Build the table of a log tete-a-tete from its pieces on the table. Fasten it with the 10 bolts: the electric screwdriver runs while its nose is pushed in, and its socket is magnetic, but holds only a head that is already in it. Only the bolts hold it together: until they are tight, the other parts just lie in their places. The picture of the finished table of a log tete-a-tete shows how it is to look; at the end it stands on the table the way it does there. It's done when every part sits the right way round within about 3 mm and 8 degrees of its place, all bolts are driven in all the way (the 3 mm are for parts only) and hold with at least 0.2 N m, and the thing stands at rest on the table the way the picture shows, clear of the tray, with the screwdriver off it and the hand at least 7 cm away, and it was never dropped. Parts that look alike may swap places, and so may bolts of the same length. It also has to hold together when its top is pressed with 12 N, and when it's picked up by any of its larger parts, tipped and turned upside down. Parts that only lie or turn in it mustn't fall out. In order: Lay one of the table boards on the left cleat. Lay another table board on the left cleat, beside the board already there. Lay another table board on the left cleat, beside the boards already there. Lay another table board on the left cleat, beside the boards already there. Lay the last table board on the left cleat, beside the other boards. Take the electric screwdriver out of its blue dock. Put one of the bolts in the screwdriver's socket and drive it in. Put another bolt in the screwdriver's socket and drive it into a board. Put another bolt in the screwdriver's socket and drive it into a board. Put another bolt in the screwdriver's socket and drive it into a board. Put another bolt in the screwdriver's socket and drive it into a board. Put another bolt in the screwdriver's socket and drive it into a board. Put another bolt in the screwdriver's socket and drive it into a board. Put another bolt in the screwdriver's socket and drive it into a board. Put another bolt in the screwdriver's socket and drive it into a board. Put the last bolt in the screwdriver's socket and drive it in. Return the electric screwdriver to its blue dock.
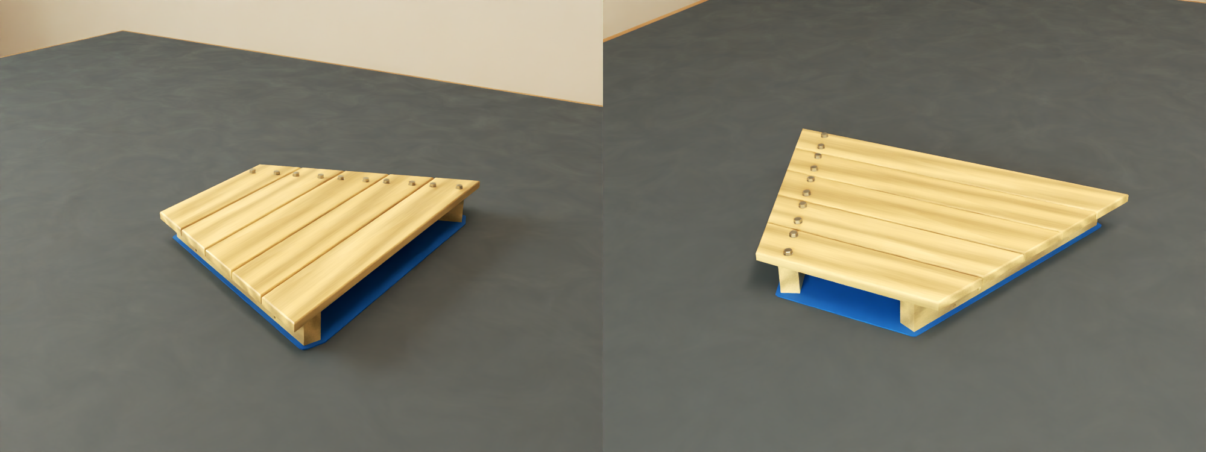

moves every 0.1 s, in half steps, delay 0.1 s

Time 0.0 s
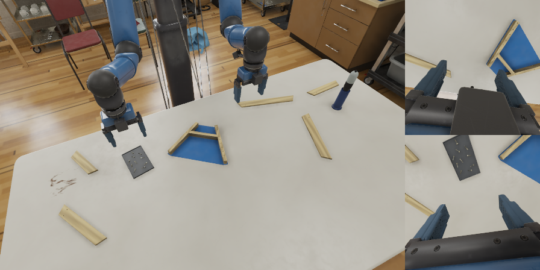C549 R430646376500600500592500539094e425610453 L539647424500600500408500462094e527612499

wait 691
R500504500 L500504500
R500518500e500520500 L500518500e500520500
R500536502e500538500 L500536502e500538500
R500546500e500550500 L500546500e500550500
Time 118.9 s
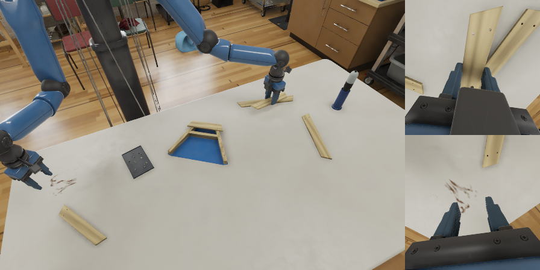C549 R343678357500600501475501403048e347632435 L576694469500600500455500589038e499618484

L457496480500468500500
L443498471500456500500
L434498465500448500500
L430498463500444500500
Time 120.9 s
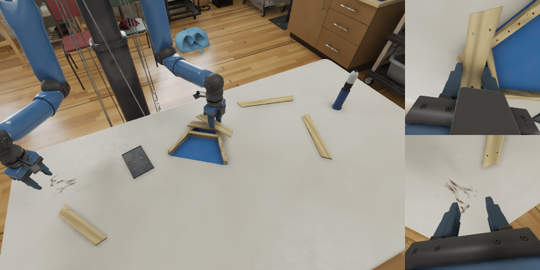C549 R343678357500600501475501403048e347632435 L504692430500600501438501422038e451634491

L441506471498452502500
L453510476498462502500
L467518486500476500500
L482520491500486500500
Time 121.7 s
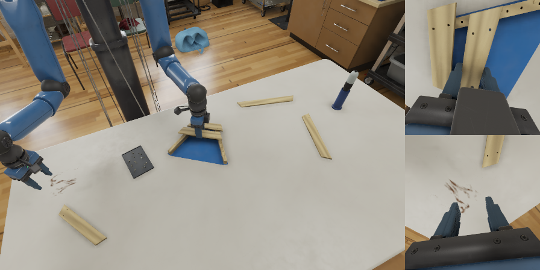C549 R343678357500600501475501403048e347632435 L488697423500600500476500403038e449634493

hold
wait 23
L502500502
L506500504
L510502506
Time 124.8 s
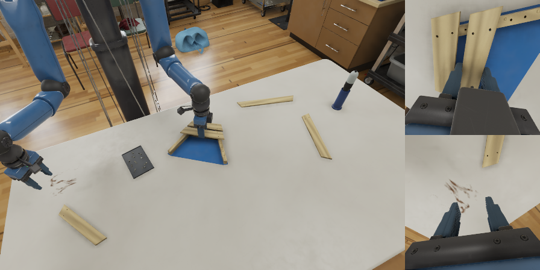C549 R343678357500600501475501403048e347632435 L491698424499600500476500403038e449634492

L500504498500500500515
L500502500500500500506
L500500500
hold
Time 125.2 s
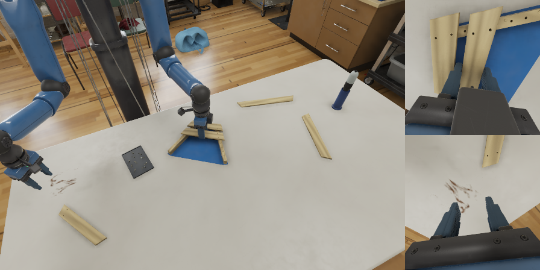C549 R343678357500600501475501403048e347632435 L491699424499600500476500403047e450634492

L500500502502500500500
L500498500508500498500
L500498498516500495500
L500496498524500493500
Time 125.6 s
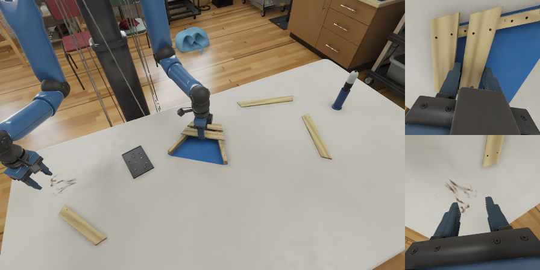C549 R343678357500600501475501403048e347632435 L491699424500600504476504403044e450634491

L498496500528500493500
L500496504522500495500
L502496506514500497500
L502496510508500498500
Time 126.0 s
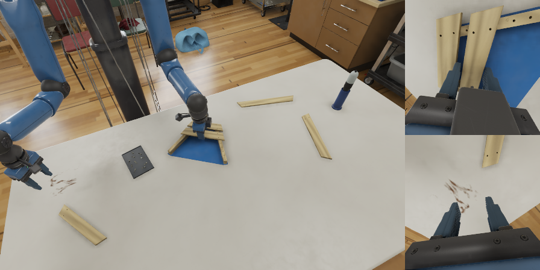C549 R343679356500600501475501403048e347632435 L491698424505598522477522405044e453634484

L503498512
L503500512
L502502510
L502502508
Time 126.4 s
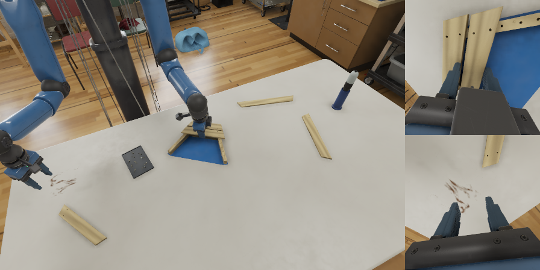C549 R343678357500600501475501403048e347632435 L492698426505597524477524406044e453634484

L502500506
hold
L500500502
hold
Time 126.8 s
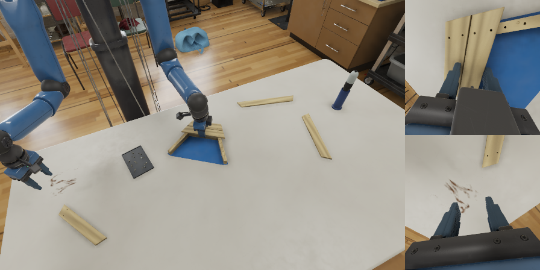C549 R343678357500600501475501403048e347632435 L492698427505597524477524406044e453634485

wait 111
R500500500500498500514
R502500498500492500500
R506500494500486500500 L500498498498500502500
R512504489500474500500 L498490494494500502500
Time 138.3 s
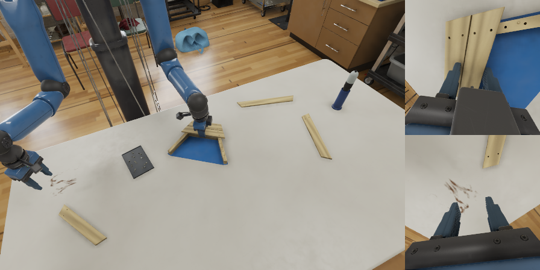C549 R343679356500600501479501402050e347632435 L492698427505597524477524406044e453634485

R515506485500460500500 L498482492490500502500
R519506481500452500500 L498474492484500505500
R521504477500446500500 L498466492478500505500
R523504477498444500500 L496464490478500505500
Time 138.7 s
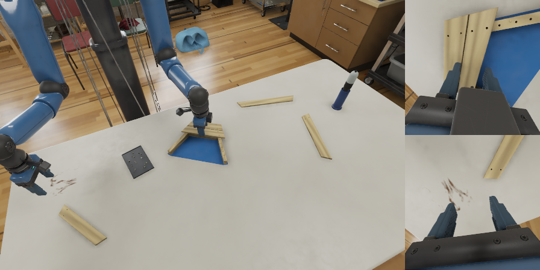C549 R347680352500600501511501401062e348632432 L491694425503599514476514404044e452634487

R523506479498444498500 L496466492482500505500
R523508481500444498500 L500474494486500503500
R523506479500446500500 L500486496492500502500
R523506479500446500500 L500494496
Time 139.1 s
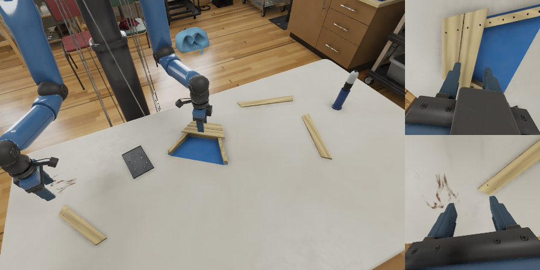C549 R353682347500600501557500418062e349630426 L491687424500600500476500403044e450634492

R523504477500444500500
R521504477500444500500
R523506479498444500500
R523506479498444500500 L500498502
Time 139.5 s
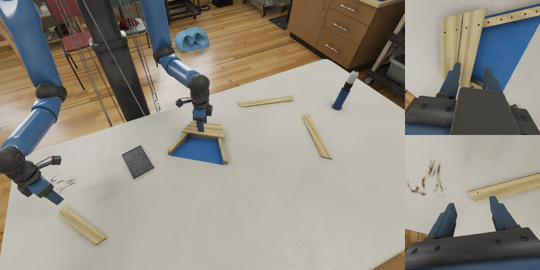C549 R357683342500600500583500445062e351629422 L491687423499600500476500403044e450634492

R521506479500446500500
R523506479500446500500
R523506479500444500500
R523506477500444498500
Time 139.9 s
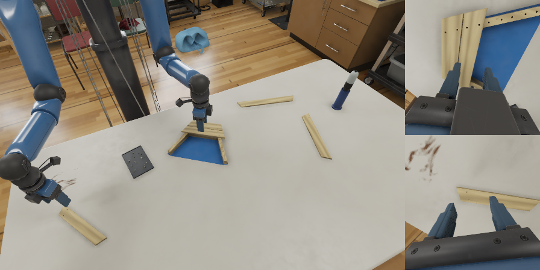C549 R362684337500600500599500485062e353627418 L491687424499600500476500403044e450634492

R523506477500444498500
R521506479500444500500
R521506479498446500500
R523506479500446500500
